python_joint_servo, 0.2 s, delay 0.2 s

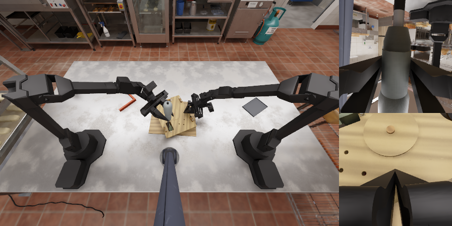R joints 51 9 123 50 30 -82, 260 -99 809, -3 58 -82, 100 5 0, 0. L joints 56 14 107 88 73 60, 142 1 974, -66 -73 -18, 74 -67 0, 29. Head 0 60. Camera -93 0 1412, 50 0 -87, 0 -100 0
right.servo_j([0.889, 0.149, 2.153, 0.872, 0.525, -1.430])
right.gripper.move(0.000)
left.servo_j([0.976, 0.244, 1.871, 1.541, 1.276, 1.049])
left.gripper.move(0.029)
head.move(0.001, 1.046)

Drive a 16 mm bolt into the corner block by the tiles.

left.servo_j([0.910, 0.231, 1.868, 1.484, 1.370, 1.060])
left.gripper.move(0.019)
